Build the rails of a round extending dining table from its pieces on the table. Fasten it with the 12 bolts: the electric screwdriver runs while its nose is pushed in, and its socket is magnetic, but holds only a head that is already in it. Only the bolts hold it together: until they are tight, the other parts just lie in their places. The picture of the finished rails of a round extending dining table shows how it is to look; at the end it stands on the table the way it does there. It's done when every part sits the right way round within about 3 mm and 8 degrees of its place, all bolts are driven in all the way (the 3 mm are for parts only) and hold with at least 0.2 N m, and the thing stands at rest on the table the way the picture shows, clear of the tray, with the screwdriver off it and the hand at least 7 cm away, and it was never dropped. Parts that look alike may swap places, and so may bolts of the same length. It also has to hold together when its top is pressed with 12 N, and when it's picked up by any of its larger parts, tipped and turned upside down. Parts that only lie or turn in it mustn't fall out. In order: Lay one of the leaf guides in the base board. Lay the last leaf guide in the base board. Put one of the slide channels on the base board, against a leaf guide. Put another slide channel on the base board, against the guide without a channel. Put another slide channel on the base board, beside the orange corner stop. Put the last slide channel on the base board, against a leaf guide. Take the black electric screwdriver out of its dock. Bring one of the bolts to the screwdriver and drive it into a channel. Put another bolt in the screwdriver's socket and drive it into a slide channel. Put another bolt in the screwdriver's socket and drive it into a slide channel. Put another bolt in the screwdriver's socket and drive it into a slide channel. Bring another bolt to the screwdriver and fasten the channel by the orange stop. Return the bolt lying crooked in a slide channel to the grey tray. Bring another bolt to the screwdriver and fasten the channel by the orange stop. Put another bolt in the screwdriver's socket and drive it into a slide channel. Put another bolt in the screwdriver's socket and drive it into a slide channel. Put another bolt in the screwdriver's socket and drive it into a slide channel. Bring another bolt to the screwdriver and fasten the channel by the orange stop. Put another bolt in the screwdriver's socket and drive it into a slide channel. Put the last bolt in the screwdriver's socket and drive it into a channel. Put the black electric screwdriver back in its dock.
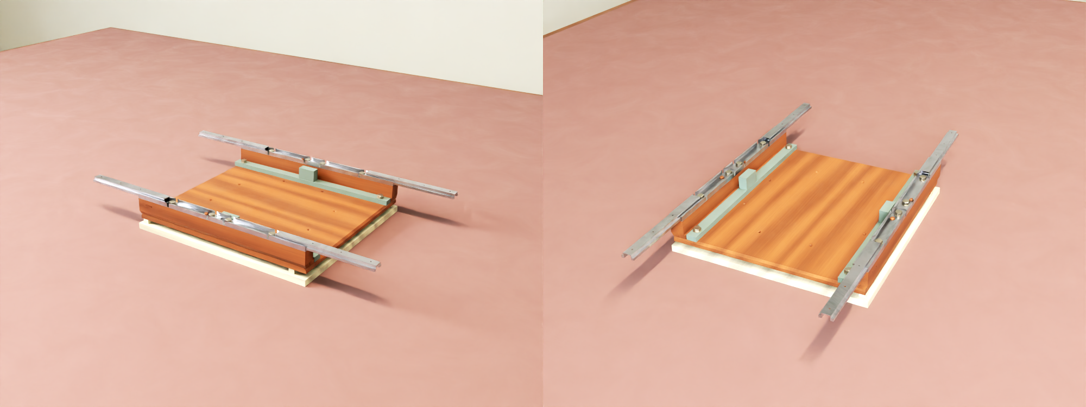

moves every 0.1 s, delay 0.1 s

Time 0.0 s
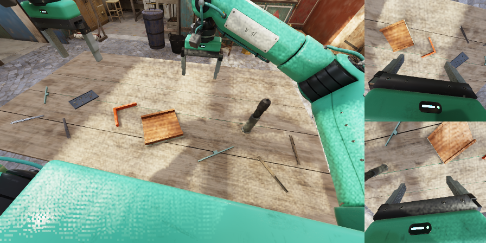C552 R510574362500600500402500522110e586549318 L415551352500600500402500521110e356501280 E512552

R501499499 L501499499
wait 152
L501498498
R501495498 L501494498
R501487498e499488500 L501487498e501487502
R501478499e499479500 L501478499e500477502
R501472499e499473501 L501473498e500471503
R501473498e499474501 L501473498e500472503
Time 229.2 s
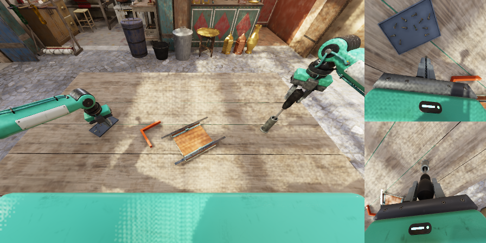C552 R618599358500600500586500449037e648565272 L394648359506599511589490544002e339570278 E500552

R479467493 L552498488510508495500
R463482486 L552497488510508496500
R452494482 L552497488510508496500
R449499482e495500511 L552497487510508496500
R448502482 L553499487511508497500
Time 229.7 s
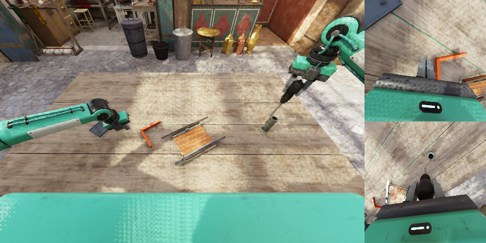C552 R599588352500600500586500449037e646563277 L424647352516594528594476526002e342575282 E500552

R448501482e492498516 L554500487511508497500
R448501482e491494518 L555499488511508497500
R447501481 L555497490511507497500
R447502479 L554498488511507498500
R447500480e485492525 L552497487512508498500
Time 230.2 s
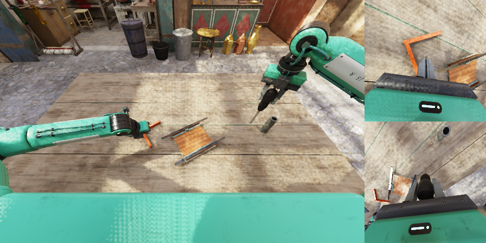C552 R575590344500600500586500449037e642562284 L450648347525587542595469509002e349583291 E500552

R447500480e482488528 L553497485513508498500e528525524
R445500479 L554496483515509498500
R446502480e475489533 L552498483516509499500
R447501482 L553497482518509499500
R450504482e470491532 L553498479520509500500
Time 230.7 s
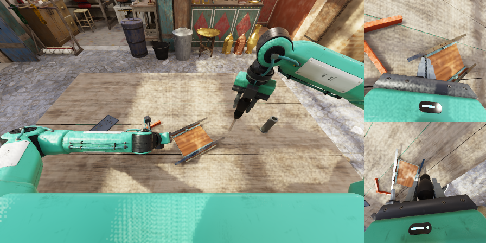C552 R547592334500600500586500449037e632559299 L478647338535573558593467486002e365598302 E500552

R455508483 L552498477521509500500
R470511489 L549494478523509500500
R485515495 L548493477524509501500
R496512498500500500500 L549494476525508502500e549529506
L549495476526507502500
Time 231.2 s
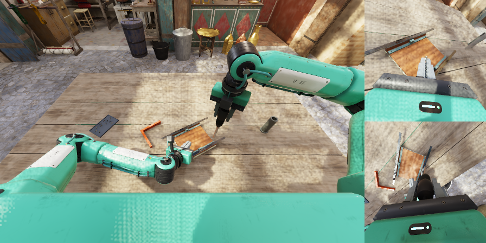C552 R531597329500600499586500449037e621557311 L505645327545546576589479459002e388616307 E500552

L546495481525505502500
L542494487521504502500
L533494502514503502500e535502509
L524496516507501501500
L515497522
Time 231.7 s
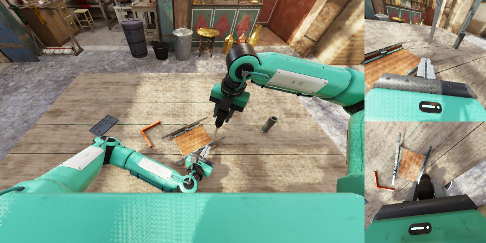C552 R531598329500600500586500449037e620558312 L527642323550518585586500449002e414624310 E500552

L510497518
L505498511
L503498505
L501498502
hold
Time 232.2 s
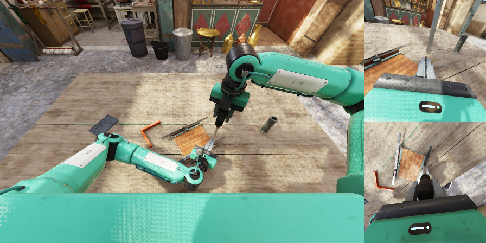C552 R531597329500600500586500449037e620558311 L531642329550518585586500449002e416623312 E500552

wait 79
L499498499
L499496499
L499494498501500500500
L500493498
L500492498
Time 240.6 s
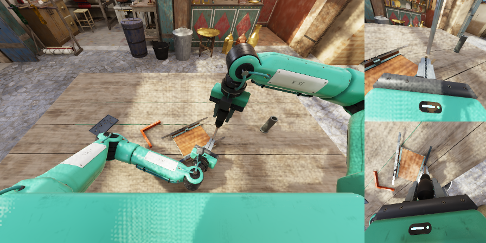C552 R531598329500600500586500449037e620558311 L531640329550518585586500449002e416622312 E500552

L499494500
L498496500
L498498498
L499498497
L500498497
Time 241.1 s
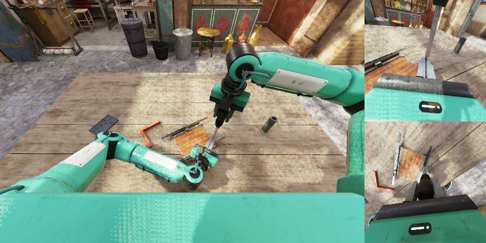C552 R531597329500600500586500449037e620558311 L531638329550518585586500449002e416622313 E500552

L501498499
hold
L500498500
L499497499
hold
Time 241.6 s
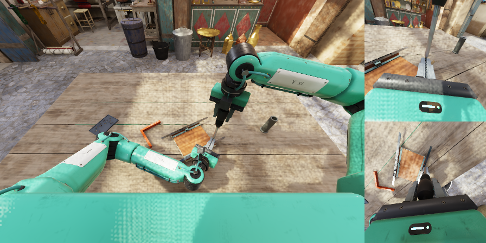C552 R531597329500600500586500449037e620558311 L531638329550518585586500449002e416622313 E500552

hold
hold
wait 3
R499499499501496500500
R499499499501486500500
R498499499500478500500 L499499499
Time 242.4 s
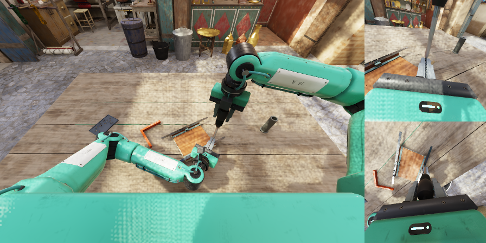C552 R531597329500600500590500456037e620558311 L531638329550518585586500449002e416622313 E500552

R498500498500474500500
R498500498500474500500
R498498498500474500500
R498498498500474500500e500499500
R499498498500474501500 Le499497502
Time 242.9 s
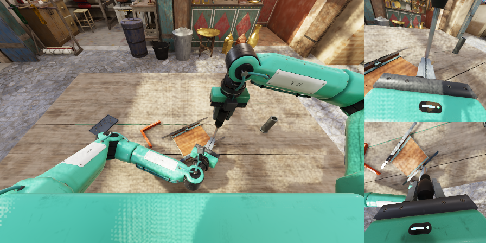C552 R530599329500600500600500503037e620560312 L531639329550518585586500449001e416622312 E500552

R499498498500474501500e501501499 L499499499
R499500499500474500500 L499501499500501500500
R498496500500474500500
R498498498500474500500 L499499499
R498498498500478500500
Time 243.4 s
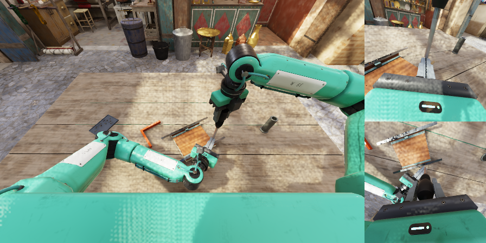C552 R530598329500600500588500548037e620560312 L531638329551518584586500448002e416621313 E500552

R499498499500487500500
hold
hold
hold
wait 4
L499500499500500500514
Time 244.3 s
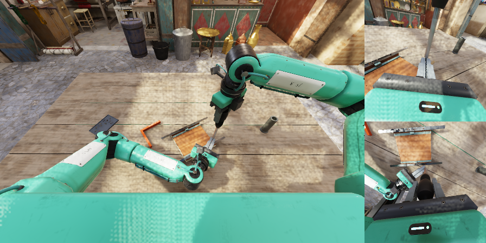C552 R530598329500600500581500558037e620560312 L531638329551518584586500448002e416621313 E500552

L499500499500500500509
hold
hold
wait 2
L498498497
L494496490
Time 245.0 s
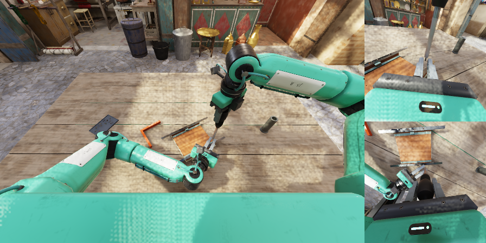C552 R530598329500600500581500558037e620560312 L531638329551518584586500448011e416621313 E500552

L490496484498501502503
L487500483493503505500
R499502498 L487505488488506509494
R499510499 L489510496483508513500
R499519500 L491513503480510516489
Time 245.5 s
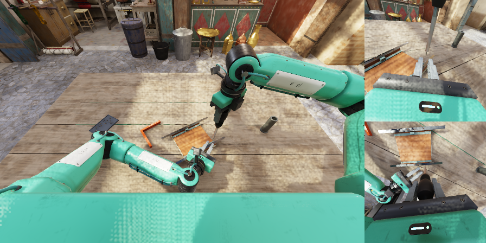C552 R530598329500600500581500558037e620560312 L526638323553529580583501444011e411620314 E500552

R499526500 L493514504479511517500
R498527500 L493514503480511515500
R499522499 L494515502484509511500
R499514500 L495516501489506508500
R499507499501500500500 L497515500
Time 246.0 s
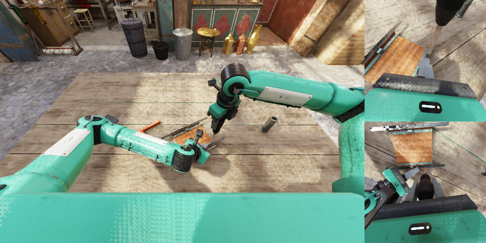C552 R530611329500600500582500558037e620567311 L522646325552566554571500430000e405605322 E500552

R499502499 L499513499
L499511499
L499507499
hold
hold
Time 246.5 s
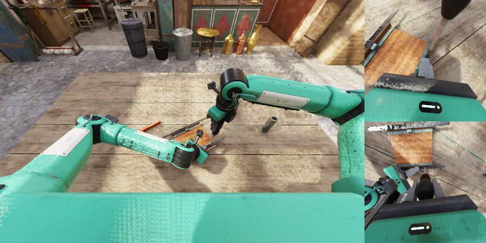C552 R530613329500600501582500558037e620569311 L522652325551570550570500428000e405605322 E500552

hold
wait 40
R500500500
R500502500499500500500
R500500499
R499497499
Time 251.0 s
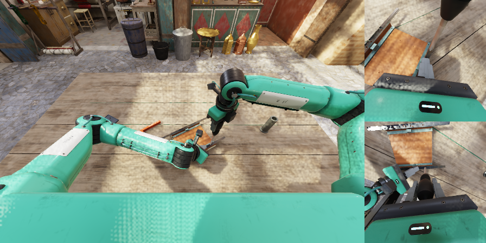C552 R530614330500600500582500558037e620569311 L522652325552570550570500428000e405605322 E500552

hold
R498498499
R499499498
R500499498
R501498499
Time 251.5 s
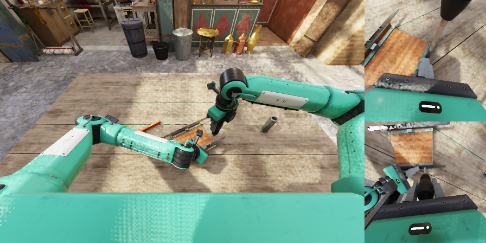C552 R530614329500600500582500558037e620569311 L522652325552570550570500428000e405605322 E500552

hold
R500498500
R500498501
R499498501
R498498500
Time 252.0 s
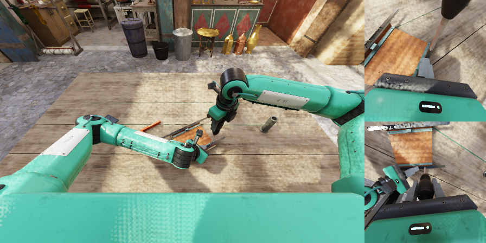C552 R530613330500600500582500558037e621569311 L522652325552570550570500428000e405605322 E500552

hold
R498498498
hold
R499498497
R500498497
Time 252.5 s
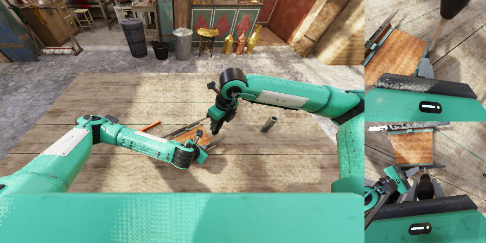C552 R530613330500600500582500558037e620569311 L522652325552570550570500428000e405605322 E500552

R501498498
R502498500
hold
R499499500
R498498500
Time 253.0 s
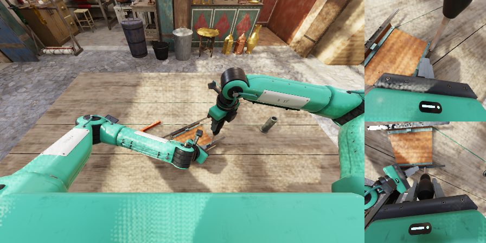C552 R531613330500600500582500558037e621569310 L522652325552570550570500428000e405605322 E500552

hold
hold
hold
hold
hold
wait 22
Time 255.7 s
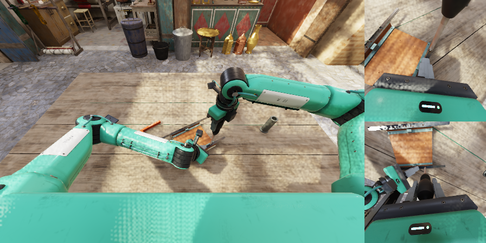C552 R530613330500600500582500558037e620569311 L522652325552570550570500428000e405605322 E500552

hold
hold
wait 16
R499498499500500499500
hold
R498498499
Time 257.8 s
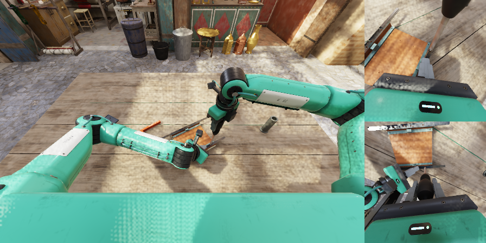C552 R530613330500600500582500558037e620569311 L522652325552570550570500428000e405605322 E500552

hold
R499498498
R500498498
R501498498
R501498499
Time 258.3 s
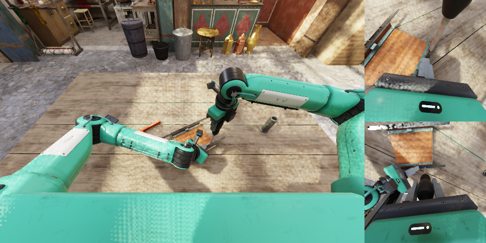C552 R530613329501600500582500558037e620568311 L522652325552570550570500428000e405605322 E500552

R501498500
R500498501
R499498501
R498498501
R498499500
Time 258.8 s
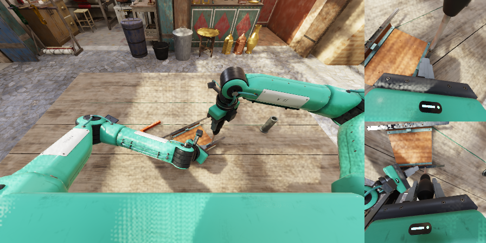C552 R530613330500600500582500558037e620568311 L522652325552570550570500428000e405605322 E500552

R498498499
R498498497
hold
R500499497
R501498498
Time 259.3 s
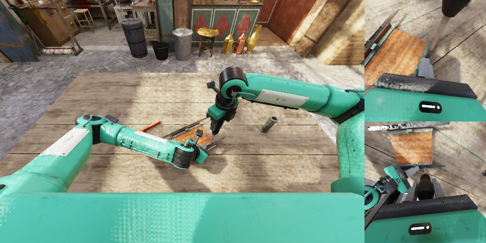C552 R530612330500600500582500558037e620568311 L522652325552570550570500428000e405605322 E500552

hold
R500498500
hold
hold
hold
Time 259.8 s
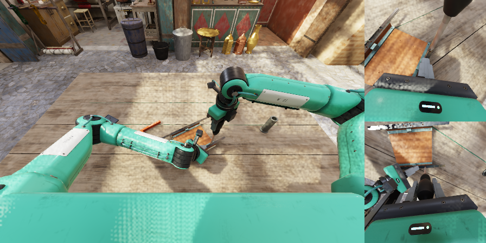C552 R530612329500600500582500558037e620568311 L522652325552570550570500428000e405605322 E500552

hold
R499498500
hold
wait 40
R499498500
hold
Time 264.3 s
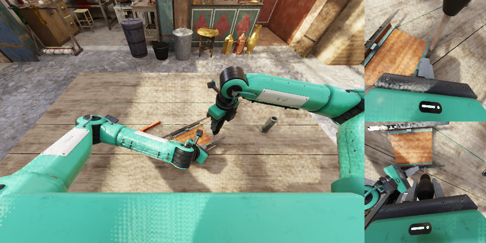C552 R530612330500600500582500558037e620568311 L522652325552570550570500428000e405605322 E500552

R498498499
hold
R499498498
R501498498
hold
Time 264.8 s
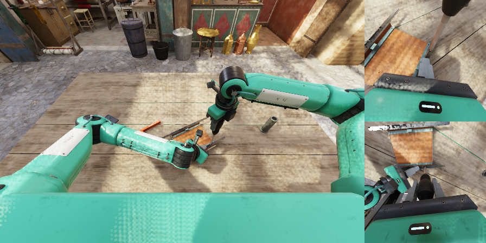C552 R530612329501600500582500558037e620568311 L522652325552570550570500428000e405605322 E500552

R501498500
hold
hold
R499498500
R498498501
hold
